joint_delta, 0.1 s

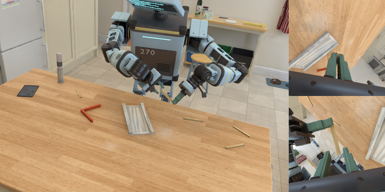R joints 105 0 -72 45 118 -98 14, 518 69 1018, -53 49 -69, 35 -62 -70, 30. L joints 76 53 -55 114 77 -60 -68, 520 157 954, 34 -58 -74, 76 -29 58, 6. Torso joints 437. Base. Camera 1777 118 1665, -87 -9 -48, -14 99 8

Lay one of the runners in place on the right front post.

R500501500501500500500500 L500494501505497515454495 B500500500
